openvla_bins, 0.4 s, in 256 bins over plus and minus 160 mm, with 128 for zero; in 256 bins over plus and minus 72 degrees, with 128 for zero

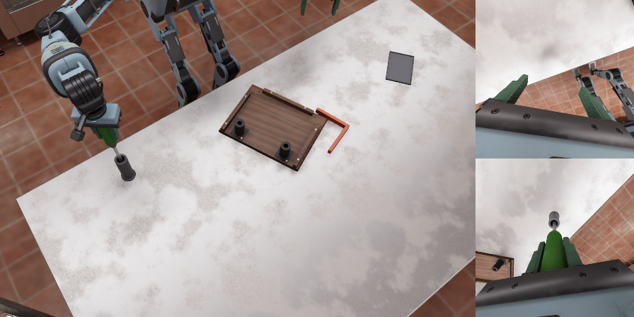R -361 -67 1122, 0 46 89, -100 -5 2, 33. L 290 -530 1455, -1 48 88, -100 1 -1, 100. Base. Camera 1961, 1 -48 -88

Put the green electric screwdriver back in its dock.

129 145 161 128 128 128 0 128 128 128 128 128 128 233 128 128 128
